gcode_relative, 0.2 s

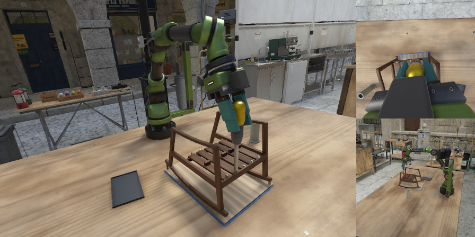R 585 -19 246, 36 7 -93, 18 -98 -1, 39. Camera 871 -317 416, -84 41 -35, 47 88 -9

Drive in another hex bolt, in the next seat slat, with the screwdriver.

G91 G1 X-1.0 Y1.1 Z-4.4 A0.0 B0.0 C0.0 S28.8
